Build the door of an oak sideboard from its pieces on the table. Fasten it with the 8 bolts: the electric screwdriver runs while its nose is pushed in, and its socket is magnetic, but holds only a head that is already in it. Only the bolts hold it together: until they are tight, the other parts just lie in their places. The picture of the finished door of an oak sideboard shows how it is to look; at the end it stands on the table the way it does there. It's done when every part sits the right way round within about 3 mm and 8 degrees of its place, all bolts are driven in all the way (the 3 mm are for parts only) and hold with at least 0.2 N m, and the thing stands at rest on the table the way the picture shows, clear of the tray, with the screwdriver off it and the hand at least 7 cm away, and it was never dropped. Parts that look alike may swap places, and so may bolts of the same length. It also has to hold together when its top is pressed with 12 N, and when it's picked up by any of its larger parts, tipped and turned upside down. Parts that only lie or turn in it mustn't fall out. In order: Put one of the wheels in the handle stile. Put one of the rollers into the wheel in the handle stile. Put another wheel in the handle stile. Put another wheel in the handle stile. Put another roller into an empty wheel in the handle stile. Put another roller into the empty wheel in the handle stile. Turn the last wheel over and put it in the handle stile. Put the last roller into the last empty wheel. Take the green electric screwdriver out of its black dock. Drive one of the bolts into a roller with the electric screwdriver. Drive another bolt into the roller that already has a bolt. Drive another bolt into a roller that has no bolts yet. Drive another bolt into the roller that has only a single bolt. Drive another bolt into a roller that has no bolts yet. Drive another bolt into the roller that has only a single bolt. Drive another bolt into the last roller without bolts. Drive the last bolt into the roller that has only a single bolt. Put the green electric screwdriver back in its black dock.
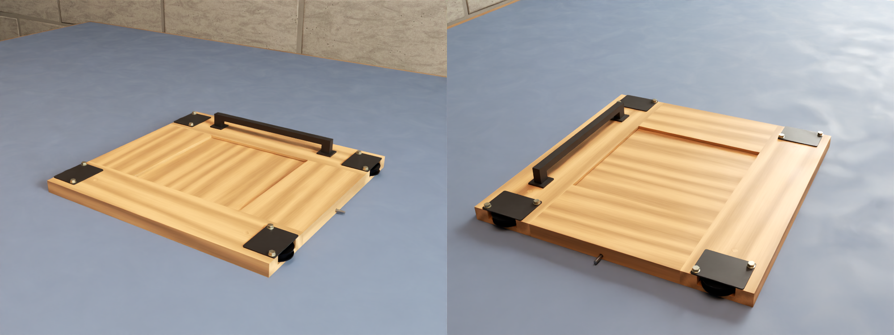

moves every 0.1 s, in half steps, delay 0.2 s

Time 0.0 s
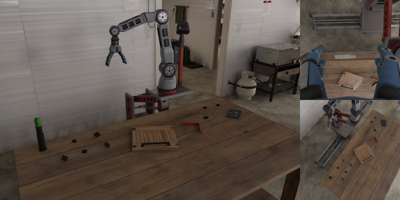C522 R432626747500600501586499551126t518426647i518574647m482574647r482426647e521540768

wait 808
R500504500
R501514497e503514496
R501528497e503530492
R501542497e504544489
R500550500e504554489
R500560500e505564487
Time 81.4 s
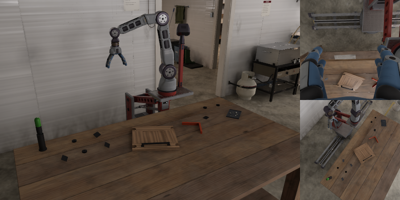C522 R432629746500600501586499551126t518426647i518574647m482574647r482426647e521543767

R499564503e506572488
R501566502e507580488
R500564500e508588489
R498558501e511592490
R499550503e512590492
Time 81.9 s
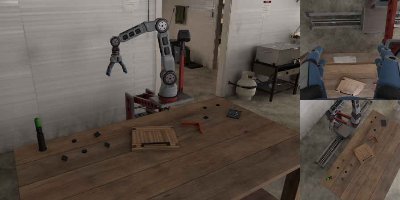C522 R432647746500600501586499551126t518426647i518574647m482574647r482426647e521556765

R499540503e513584494
R498528501e512572497
Re513554498
R500502500e509534500
hold
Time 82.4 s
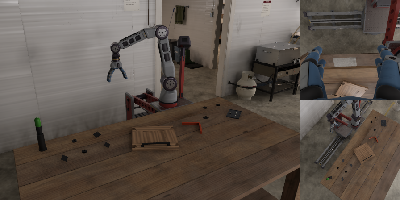C522 R432658747500600501586499551126t518426647i518574647m482574647r482426647e521568763

hold
hold
hold
hold
hold
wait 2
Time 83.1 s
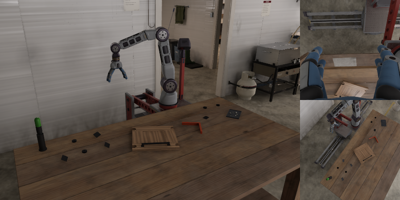C522 R432658747500600501586499551126t518426647i518574647m482574647r482426647e522572763

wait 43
R500494500t500503500i500497500m500497500r500503500
R499480498t500506500i500494500m500494500r500506500
R501466497t500509500i500491500m500491500r500509500
R502458499t500510500i500490500m500490500r500510500
R502460499t500509500i500490500m500490500r500510500
R500468500t500507500i500490500m500490500r500510500
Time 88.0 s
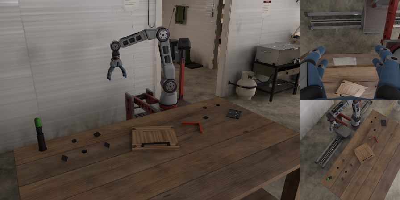C522 R432653746500600501586499551115t518434647i518565647m482565647r482435647e523572763

R500480500t500505500i500489500m500489500r500511500
Rt500505500i500489500m500489500r500511500
Rt500506500i500489499m500489499r500511499
Rt500507499i500489494m500489494r500511494
Rt500508500i500489490m500489490r500511490
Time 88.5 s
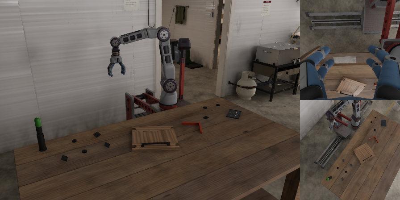C522 R432647747500600501586499551090t518445647i518551647m482551647r482449647e524572764

Rt500509498i500490487m500490487r500510487
Rt500509494i500491489m500491489r500509489 B500499500
Rt500509490i500496493m500496493r500504493 B500494500
Rt500509488i500497497m500497497r500503497 B500486500
Rt500509490i500498499m500498499 B500476500
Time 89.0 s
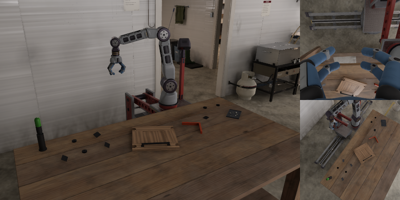C522 R432647746500600501586499551056t518460643i518531632m482531632r482469632e524572763

Rt500508498i500495499m500495499r500505499 B500468500
Rt500507503i500484494m500484494r500516494 B500460499
Rt500514498i500476488m500476488r500525488 B500452499
Rt500514493i500479490m500479490 B500446500
Rt500500497i500508506m500508506r500491506 B500441500
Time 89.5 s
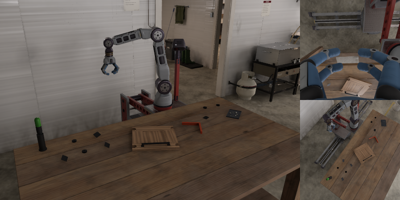C522 R418647738500600501586499550031t518473635i518520627m482520627r482480627e512572757

Rt500490500i500519510m500519510r500481510 B500437500
Rt500489501i500520508m500520508r500480508 B500433499
Rt500494501 B500431499
Rt500497501 B501430499
B501430500
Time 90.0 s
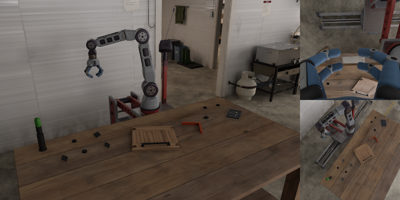C522 R388647721500600501586499550037t518472631i518526630m482526630r482474630e484572740

Rt500500499 B500432500
B500435500
B500439499
B500443499
B501449500
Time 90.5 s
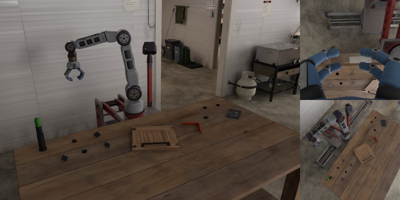C522 R360647704500600501586499550042t518471631i518529631m482529631r482471630e452572721

B501456500
B500463500
B500471499
B500480500
B500489500
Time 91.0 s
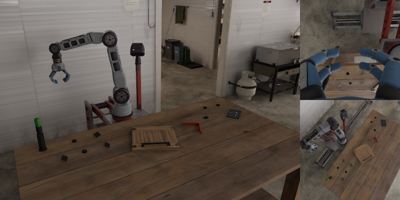C522 R337647691500600501587499550041t518471630i518529631m482529631r482471630e429572708

hold
hold
hold
hold
hold
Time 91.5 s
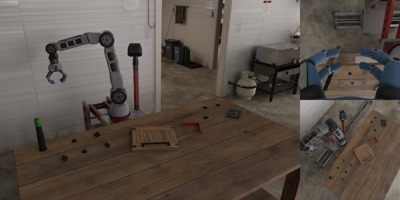C522 R332647688500600501587499550041t518471630i518529631m482529631r482471630e424572705

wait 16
R501500497500498500500
R505508487500488500500
R508516476500474500500
R514526460500458500500
R521534446500444500500
R528544433500430500500
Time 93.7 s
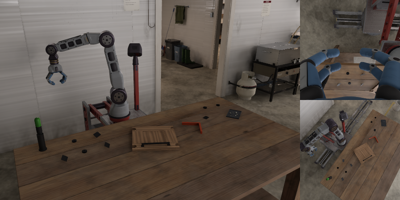C522 R333649686500600501581499558041t518471630i518529631m482529631r482471630e424572704

R534550426498422501500
R537552420498418501500
R538552417500416500500
R538552417500418500500
R539554419498418501500
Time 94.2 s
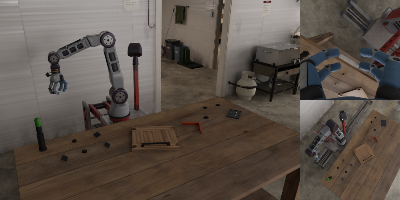C522 R340661667500600501529499596041t518471630i518529631m482529631r482471630e424572702

R540554421497420499500
R542556420497420499500
R544556421498420501500
R547556422498420501500
R547556427499422498500
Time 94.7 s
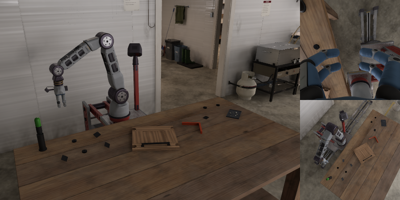C522 R351676645500600501453499588041t518471630i518529631m482529631r482471630e420573695

R549558430499422498500
R550560432498420501500
R550560432498420501500
R550560432499422498500
R548558433499422498500
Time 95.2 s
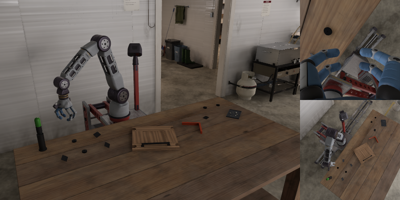C522 R363691625499600501405499533041t518471630i518529631m482529631r482471630e416576683

R544556439498426501500
R539554448498434501500
R531550459499446498500
R525542468499458498500
R517532481498474501500
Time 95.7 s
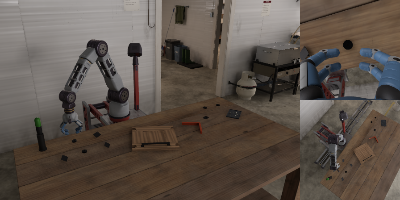C522 R376707608499600500407499464041t518471630i518529631m482529631r482471630e413582668

R508524489498488501500
R503514496
hold
R500500500500500500500
hold
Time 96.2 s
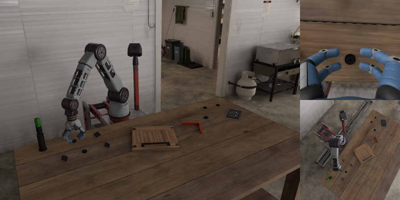C522 R379715603500600500417500444041t518471630i518529631m482529631r482471630e412585661

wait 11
R500502500
R500508500
R500514500
R501516502
R501514502
R500512500
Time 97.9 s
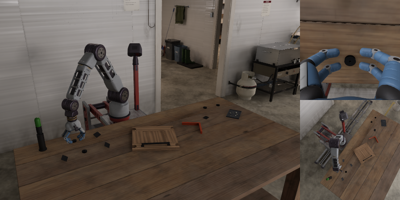C522 R379717603500600500417500444041t518471630i518529631m482529631r482471630e411586660

R500508500
R502504499
hold
R500500500
Rt500503500i500498500m500498500r500502500
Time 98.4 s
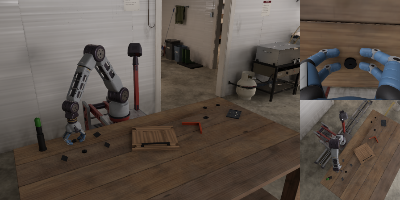C522 R379719603500600500417500444041t518471630i518529631m482529631r482471630e411587659

Rt500502500i500499500
Rt500503499i500496499m500496499r500504499
Rt500503499i500494498m500495498r500505498
Rt500503499m500495498
Rt500503499i500496499m500496499r500504499
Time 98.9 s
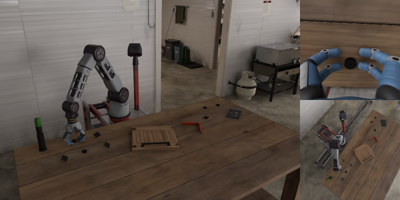C522 R380719603500600500417500444036t518474630i518526630m482526630r482474630e411587659

Rt500502500m500497500
Rt500502500i500498500m500497500r500503500
Rt500499501i500500502m500500502r500499502
Rt500499501i500501502
Rt500502500i500497500m500497500r500503500
Rt500504499i500495498m500495498r500505498
Rt500504499i500495498m500495498r500506498
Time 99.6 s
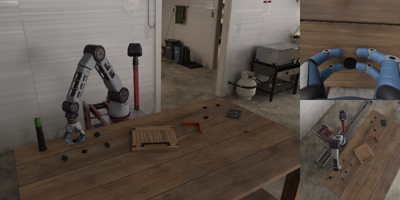C522 R380719603500600500417500444028t518477630i518521630m482521630r482478630e411587659

Rt500503500i500496499m500495499
Rt500502500
hold
Rm500496498
hold
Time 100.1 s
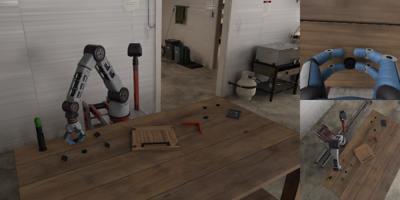C522 R380719603500600500417500444017t518482629i518516628m482519630r482480630e411587659

hold
hold
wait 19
R500494500
R500484500
R506476499499502498500
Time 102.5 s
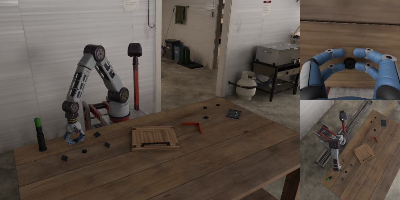C522 R380719603500600500417500444017t518482629i518515628m482519630r482480630e411587659

R516476497499508498500
R534478493500516500500
R554482488500526500500
R571484482500534500500
R583488478502540499500
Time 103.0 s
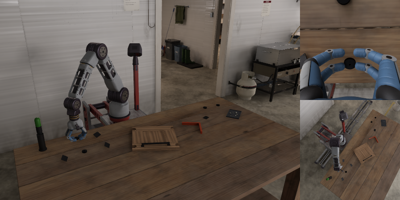C522 R385714602500600500413500451017t518482629i518515628m482519630r482480630e414584662

R589492477502544499500
R592494478499544498500
R592492480499544498500
R592492478499546498500
R590492479499546498500
